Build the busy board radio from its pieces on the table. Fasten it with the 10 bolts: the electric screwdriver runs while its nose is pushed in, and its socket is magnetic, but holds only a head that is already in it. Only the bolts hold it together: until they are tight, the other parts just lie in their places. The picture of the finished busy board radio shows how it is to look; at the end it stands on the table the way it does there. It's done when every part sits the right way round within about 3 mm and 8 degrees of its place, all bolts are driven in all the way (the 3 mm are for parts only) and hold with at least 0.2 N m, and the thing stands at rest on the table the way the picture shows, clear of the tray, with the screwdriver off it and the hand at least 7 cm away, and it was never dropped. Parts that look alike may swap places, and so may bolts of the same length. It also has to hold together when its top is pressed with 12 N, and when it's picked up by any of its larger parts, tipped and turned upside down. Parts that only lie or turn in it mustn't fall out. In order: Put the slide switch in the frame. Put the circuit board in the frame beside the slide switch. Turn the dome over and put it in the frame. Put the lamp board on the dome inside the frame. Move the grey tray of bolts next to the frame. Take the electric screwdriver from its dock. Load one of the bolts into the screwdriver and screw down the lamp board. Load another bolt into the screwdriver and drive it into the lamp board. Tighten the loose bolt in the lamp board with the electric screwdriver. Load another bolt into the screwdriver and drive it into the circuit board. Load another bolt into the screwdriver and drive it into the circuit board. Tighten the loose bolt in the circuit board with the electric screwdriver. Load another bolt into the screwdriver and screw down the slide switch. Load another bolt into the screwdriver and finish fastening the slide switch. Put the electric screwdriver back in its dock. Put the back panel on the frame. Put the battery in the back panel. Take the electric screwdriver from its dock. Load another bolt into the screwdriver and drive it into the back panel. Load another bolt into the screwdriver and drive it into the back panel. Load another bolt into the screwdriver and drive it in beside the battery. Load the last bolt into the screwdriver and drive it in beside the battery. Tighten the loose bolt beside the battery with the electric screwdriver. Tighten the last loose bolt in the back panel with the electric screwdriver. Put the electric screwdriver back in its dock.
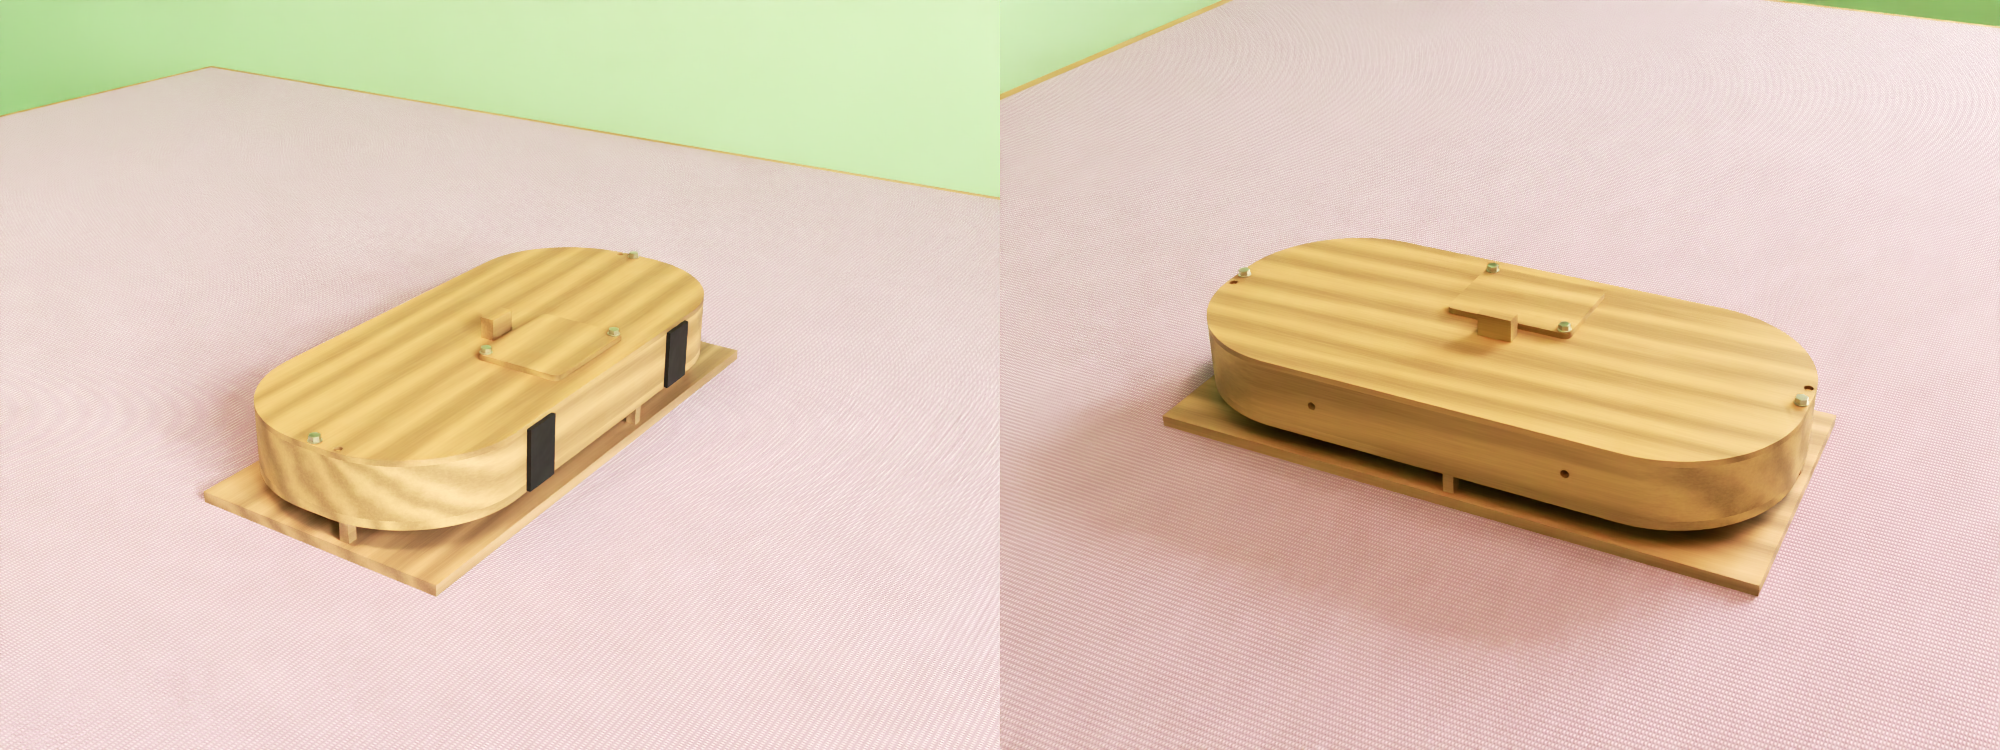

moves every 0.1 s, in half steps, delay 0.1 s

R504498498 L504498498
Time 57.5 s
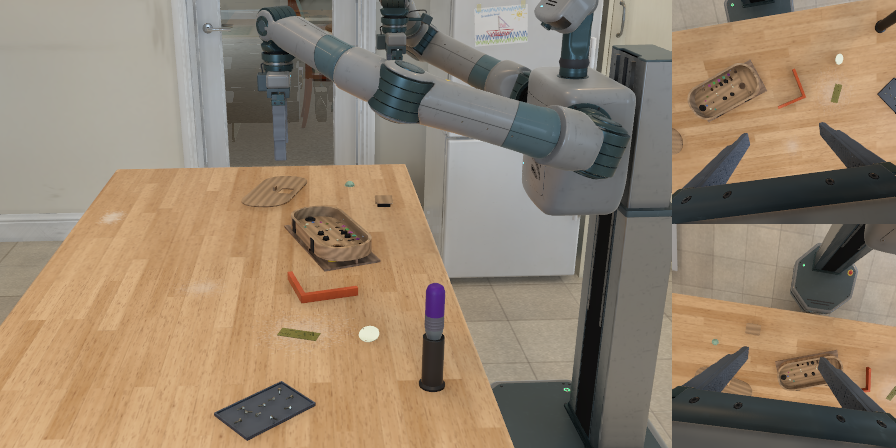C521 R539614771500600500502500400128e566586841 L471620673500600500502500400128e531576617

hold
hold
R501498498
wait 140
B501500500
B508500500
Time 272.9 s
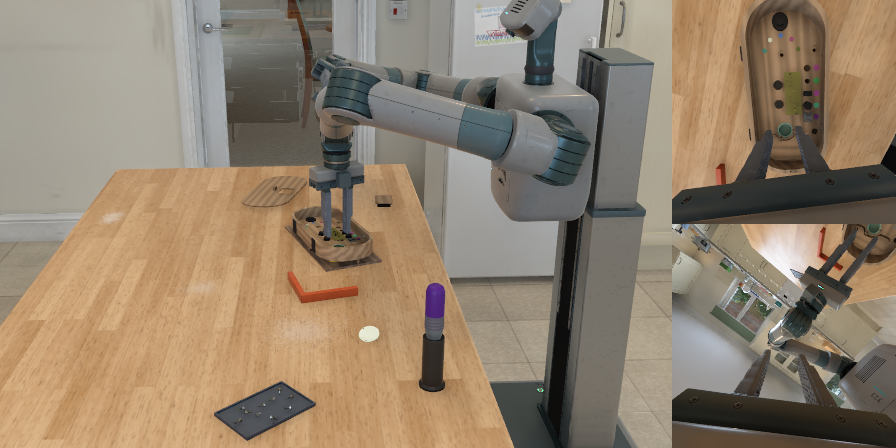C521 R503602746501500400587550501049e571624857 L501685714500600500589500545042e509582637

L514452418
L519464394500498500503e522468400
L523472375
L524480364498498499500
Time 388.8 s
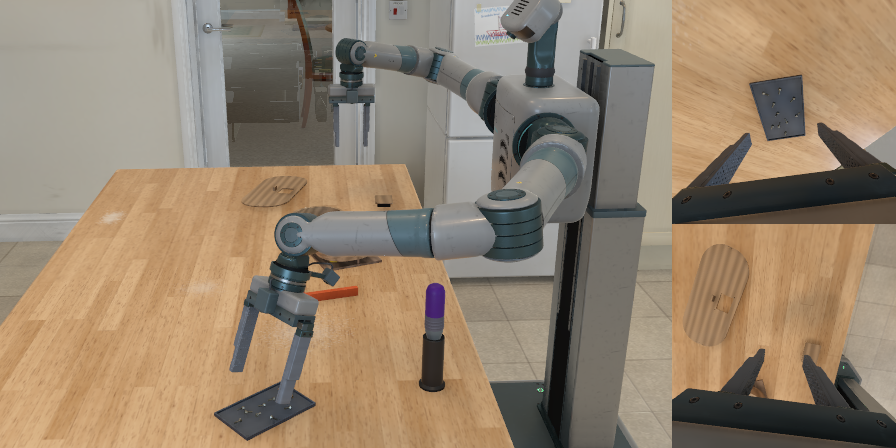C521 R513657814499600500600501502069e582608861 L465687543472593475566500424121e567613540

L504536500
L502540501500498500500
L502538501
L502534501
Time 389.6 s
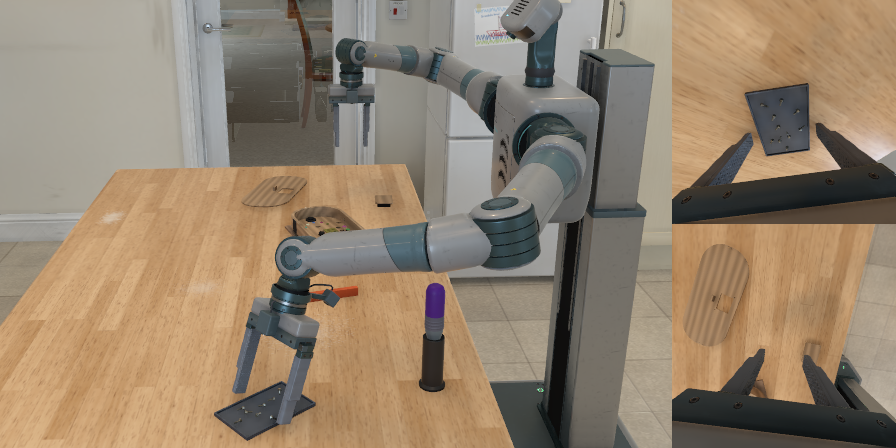C521 R513657814499600500600501502069e582608861 L465697544472593475566500425115e566616541

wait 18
L500500500
L500502500
L500504500
L501504498
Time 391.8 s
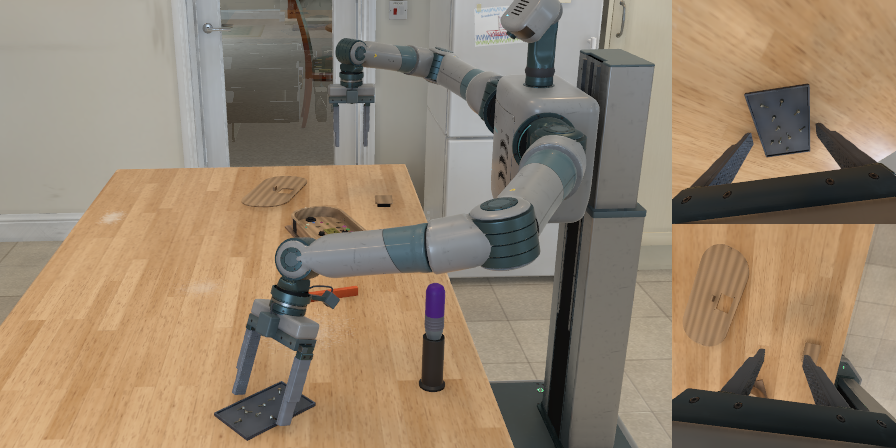C521 R513657814499600500600501502069e582608861 L465698544472593475566500425115e565616541

L501504498
L501504498
L501504498
L501504498
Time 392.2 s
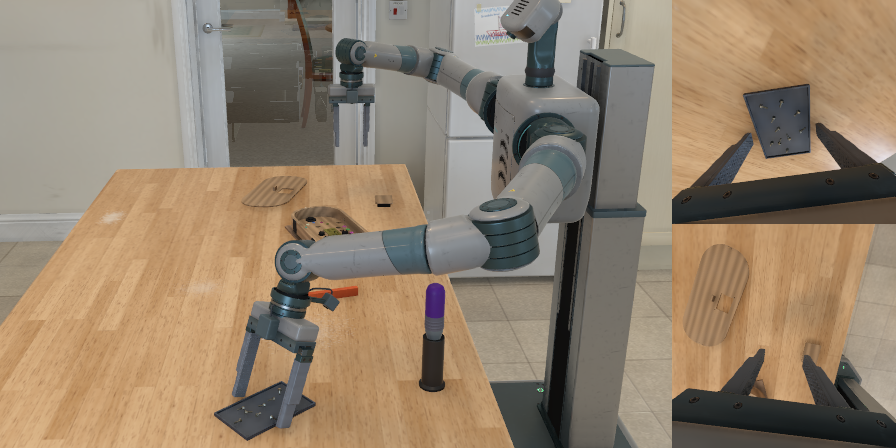C521 R513657814499600500600501502069e582608861 L465699543472593475566500425115e565617541

hold
hold
L502498501
hold
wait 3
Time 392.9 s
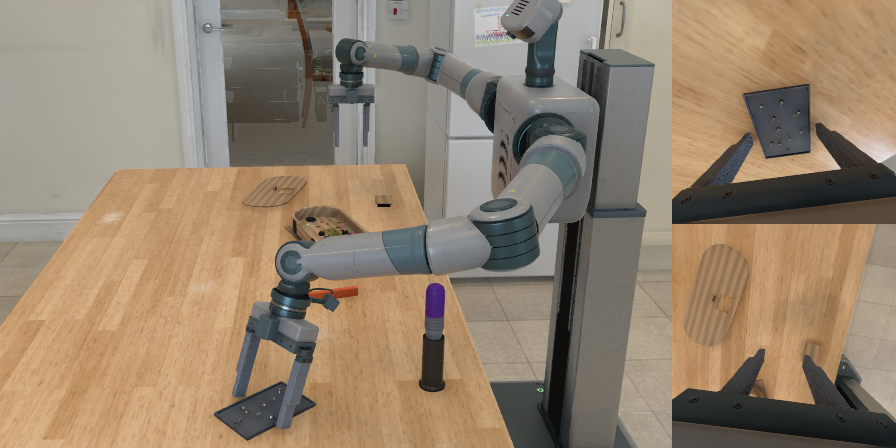C521 R513657814499600500600501502069e582608861 L465699543472593475566500425115e565617541

hold
L500498500500500500460
L500498500500500500460
L501498498500500500460
L503498499500500500490
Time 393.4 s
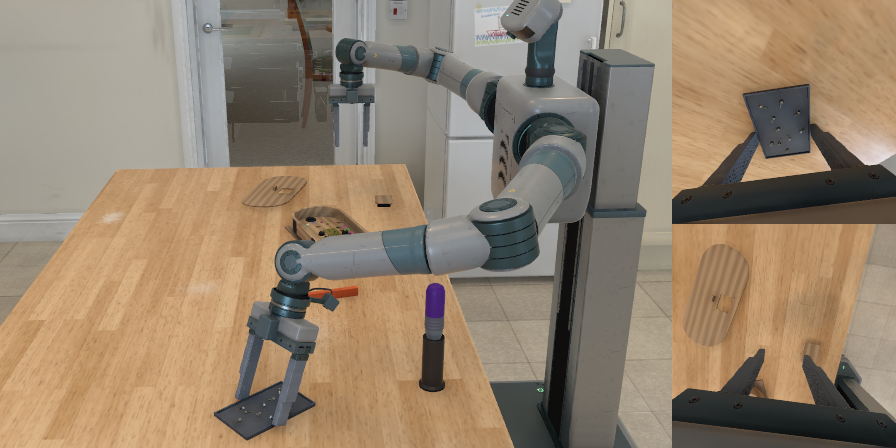C521 R513657814499600500600501502069e582608861 L465699543472593475566500425095e565617541

L503498499500500500490
L503498499500500500490
hold
hold
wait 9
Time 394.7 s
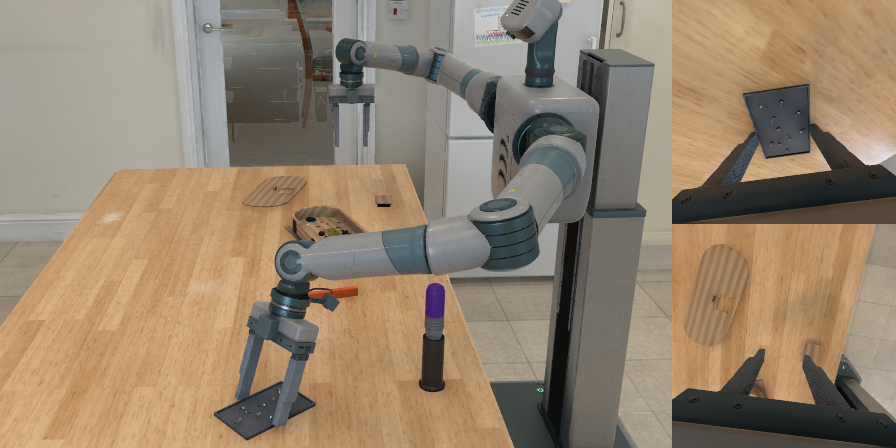C521 R513657814499600500600501502069e582608861 L465699543472593475566500425095e565617541

hold
L500498500500500500504
L500496500
L500492500
L502482501
L502472501
L501458503
L501446503
